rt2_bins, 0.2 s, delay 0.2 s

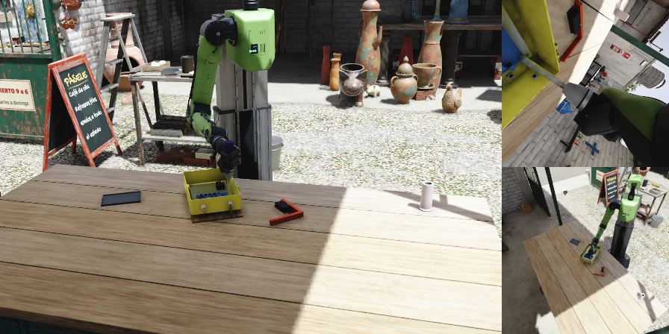R 604 -317 954, 76 -64 -9, 63 77 -11, 0, tips 37 65 101, 20 34 73, 5 34 72, -9 30 66. Base. Camera 2179 -751 1590, -88 30 -37, 33 94 -3

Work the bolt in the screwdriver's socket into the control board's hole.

0 128 128 128 128 128 128 255 128 128 128 128 128 128 128 128 128 128 128 128 128 128 128
